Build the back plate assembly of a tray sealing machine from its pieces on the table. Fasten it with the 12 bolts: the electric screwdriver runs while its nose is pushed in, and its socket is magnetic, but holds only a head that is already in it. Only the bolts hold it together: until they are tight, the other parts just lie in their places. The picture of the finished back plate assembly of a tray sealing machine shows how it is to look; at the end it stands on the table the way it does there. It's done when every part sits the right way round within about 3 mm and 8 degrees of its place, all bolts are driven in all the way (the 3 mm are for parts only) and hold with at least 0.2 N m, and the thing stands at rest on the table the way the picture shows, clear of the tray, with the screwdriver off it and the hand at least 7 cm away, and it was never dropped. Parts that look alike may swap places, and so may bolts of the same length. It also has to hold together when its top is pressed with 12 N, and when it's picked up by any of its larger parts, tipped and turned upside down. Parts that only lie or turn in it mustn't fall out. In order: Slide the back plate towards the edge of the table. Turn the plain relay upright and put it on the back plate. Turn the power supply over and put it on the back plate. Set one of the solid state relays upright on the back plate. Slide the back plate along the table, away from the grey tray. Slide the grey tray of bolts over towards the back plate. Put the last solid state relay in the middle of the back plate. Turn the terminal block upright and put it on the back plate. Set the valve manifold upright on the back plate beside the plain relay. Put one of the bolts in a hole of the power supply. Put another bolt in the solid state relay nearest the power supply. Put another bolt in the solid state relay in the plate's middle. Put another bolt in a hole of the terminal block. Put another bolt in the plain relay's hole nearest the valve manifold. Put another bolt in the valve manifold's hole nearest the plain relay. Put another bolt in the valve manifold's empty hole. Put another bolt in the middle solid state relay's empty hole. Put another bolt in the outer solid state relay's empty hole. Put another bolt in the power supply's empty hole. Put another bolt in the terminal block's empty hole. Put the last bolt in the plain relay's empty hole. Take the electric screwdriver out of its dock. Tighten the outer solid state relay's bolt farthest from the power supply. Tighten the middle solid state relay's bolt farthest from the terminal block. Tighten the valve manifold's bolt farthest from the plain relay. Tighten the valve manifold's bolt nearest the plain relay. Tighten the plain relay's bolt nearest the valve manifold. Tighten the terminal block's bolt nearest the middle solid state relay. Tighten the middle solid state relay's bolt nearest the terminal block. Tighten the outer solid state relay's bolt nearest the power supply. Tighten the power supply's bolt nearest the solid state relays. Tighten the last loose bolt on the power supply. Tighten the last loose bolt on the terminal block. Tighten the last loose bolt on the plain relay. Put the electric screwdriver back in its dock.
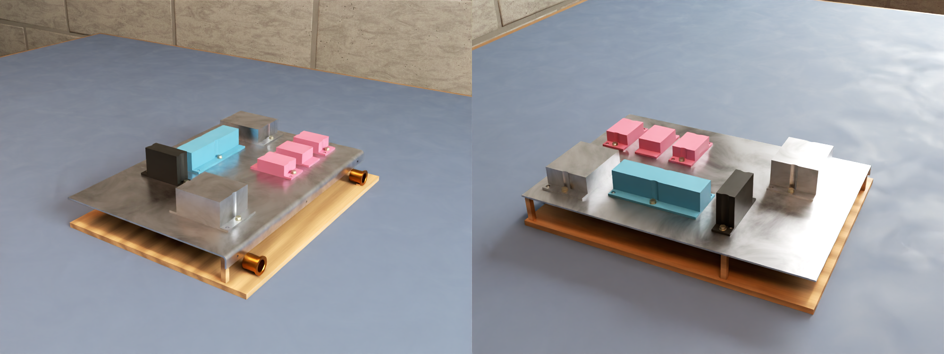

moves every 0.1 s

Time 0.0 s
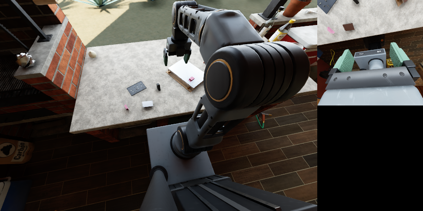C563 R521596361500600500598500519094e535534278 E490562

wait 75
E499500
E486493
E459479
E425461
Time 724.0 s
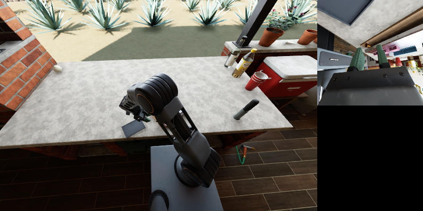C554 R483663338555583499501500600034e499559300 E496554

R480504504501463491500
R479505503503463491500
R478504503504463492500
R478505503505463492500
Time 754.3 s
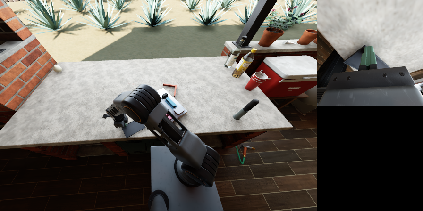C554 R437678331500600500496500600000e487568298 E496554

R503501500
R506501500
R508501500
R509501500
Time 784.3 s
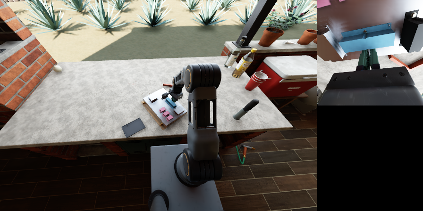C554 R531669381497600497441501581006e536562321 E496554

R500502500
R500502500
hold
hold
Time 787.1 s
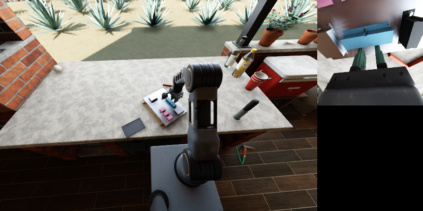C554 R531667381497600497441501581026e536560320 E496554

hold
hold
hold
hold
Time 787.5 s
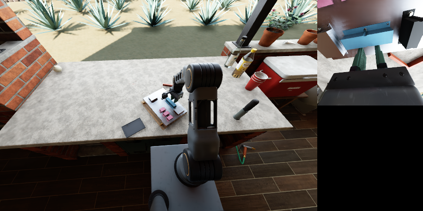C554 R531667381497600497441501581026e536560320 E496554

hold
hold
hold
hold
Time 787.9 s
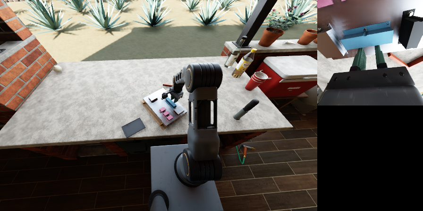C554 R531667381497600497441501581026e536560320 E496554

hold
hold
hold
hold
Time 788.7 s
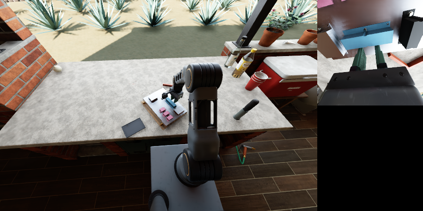C554 R531667381497600497441501581026e536560320 E496554

hold
hold
R500498500
R500495500
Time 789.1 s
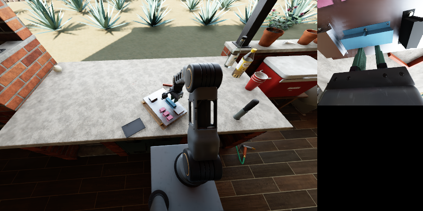C554 R531667381497600497441501581026e536560320 E496554

R500490499
R499486499501499500508
R493485496502497498500
R485485492503494495500
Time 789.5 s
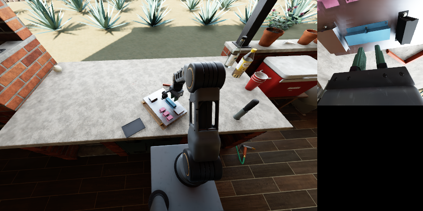C554 R530661381498600499439500580026e536557316 E496554

R474489488505491493500
R466494484508488491500
R461498481510485490500
R459499480511484490500
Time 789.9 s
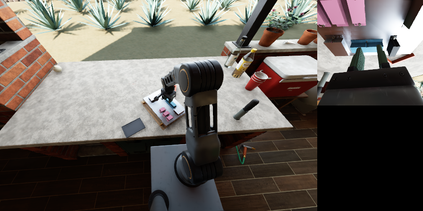C554 R516658374510599511426500568034e528552308 E496554

R459499480511484491500
R458499479512485492500
R458500479512485493500
R458500480513484493500
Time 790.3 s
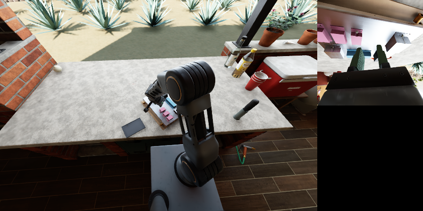C554 R498658365518593532413500548034e518549300 E496554

R459502479513484494500
R459504478513485495500
R460507479514485496500
R460509479514485496500
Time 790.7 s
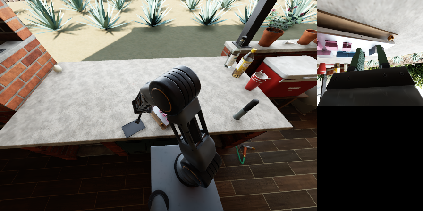C554 R482659356516584551404500529034e508550294 E496554

R460510479514485497500
R460510479514485498500
R460511478514484500500
R460511478514484500500
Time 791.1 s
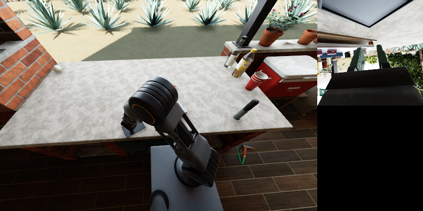C554 R465663347505571571400501507034e496555289 E496554

R461511478514485501500
R462510478514486502500
R467511481512487502500
R474511485509489502500
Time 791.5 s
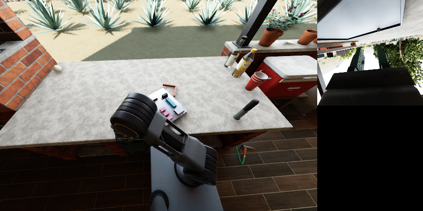C554 R447669336485552584402500482034e484564284 E496554

R484510490506493501500
R492507495503497500500
R497504499501499500500
hold
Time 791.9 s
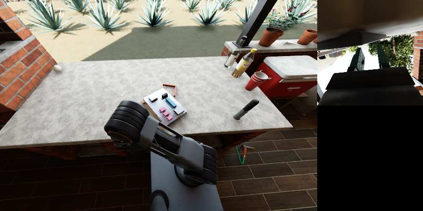C554 R442672333479547586403500476034e479569282 E496554

hold
hold
hold
R500500500
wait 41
R500500500500499500478
R500501500
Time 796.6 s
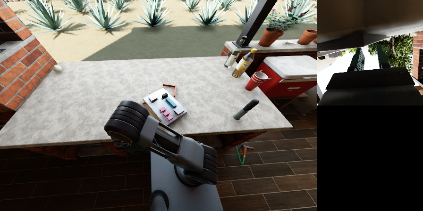C554 R442672333478547585403500475034e479569282 E496554

R500503499500498500500
R500503499500497500500
R501503500500497500500
R500503500
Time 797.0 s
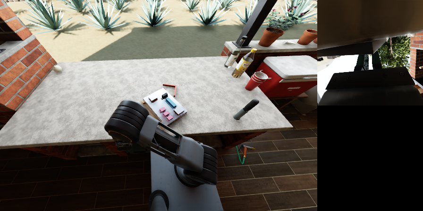C554 R442673333475547585404500472012e479569283 E496554

R500504500
R500504500
R500504500
R500503500
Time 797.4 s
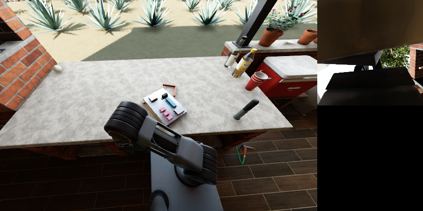C554 R442675333475547585404500472012e478571283 E496554

R500502500
R500502500
R500502500
R500500500
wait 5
R501500500500500500488
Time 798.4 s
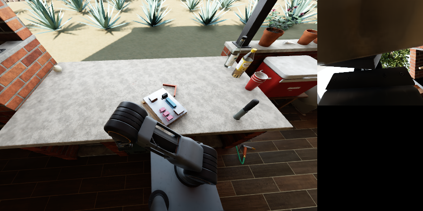C554 R442676333475547585404500472012e478571283 E496554

hold
hold
hold
hold
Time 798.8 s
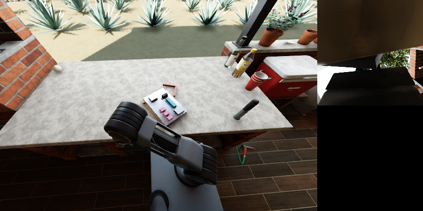C554 R442676333475547585404500472007e478571283 E496554

hold
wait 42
R500498500
R500495500
R500489500499501500500
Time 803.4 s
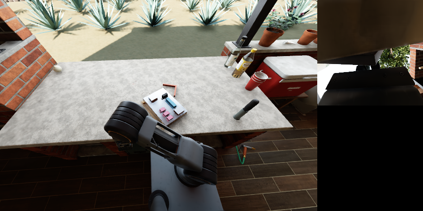C554 R442675333475547584404500472006e479570283 E496554

R500480500497503500500
R500470501495506499500
R501462502493509498500
R502459503491511498500
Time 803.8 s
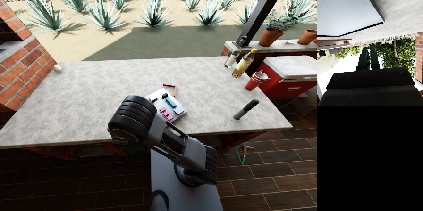C554 R442663333483554583402500480006e487560281 E496554

R505460505490512498500
R510467510488513499500
R518478516487514500500
R526488523486515500500
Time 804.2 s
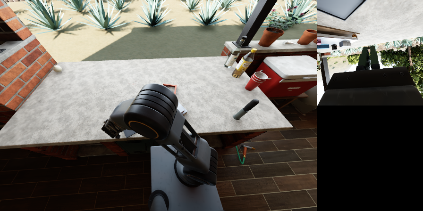C554 R447649338499568574400500499006e498551280 E496554

R532496528485517501500
R535500531485517502500
R537501531485517503500
R538502530485517503500
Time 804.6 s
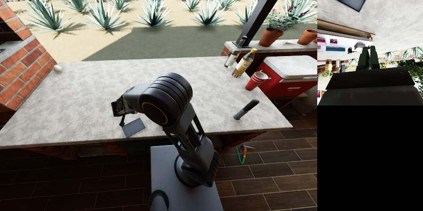C554 R461648351513583555403500524006e505549288 E496554

R537502530486517504500
R537503530487517505500
R537503529487516506500
R537502529489514506500
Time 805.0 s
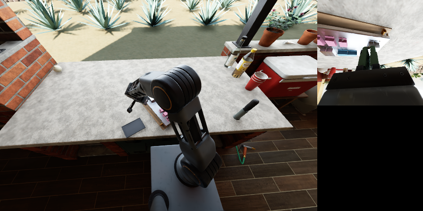C554 R477649364517593532412500548006e511550297 E496554

R537501529491512506500
R537501529493510505500
R537500529494509504500
R536500529495508504500
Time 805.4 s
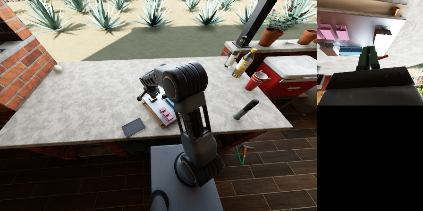C554 R493649377514597518421500561006e518553306 E496554

R536500530495507504500
R536500530495507504500
R536500529496507504500
R535502527496507504500
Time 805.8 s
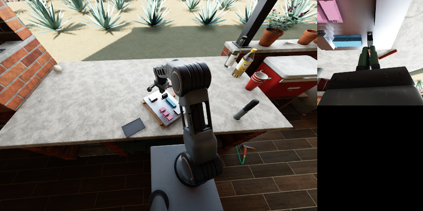C554 R509649390509599509428500569006e525557315 E496554

R533506525496507505500
R527514521496507505500
R519523514496507505500
R510529508496507505500
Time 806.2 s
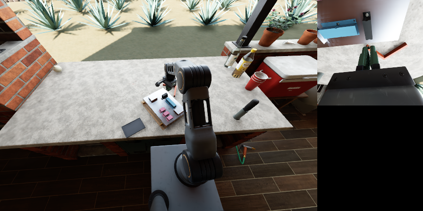C554 R520655399502600502436500577006e531566324 E496554

R504531503497506504500
R501527500498504503500
R500518499
R500509499500501500500
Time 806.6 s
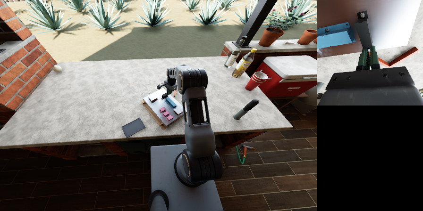C554 R521667399497600498441500581006e532572329 E496554

R500503500
R500501500
hold
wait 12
R500501500
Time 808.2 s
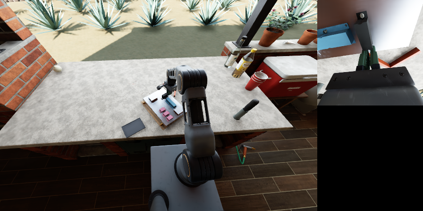C554 R522667399498600498441500581006e532573329 E496554

R499502499
R498503499
R499504500
R500504500
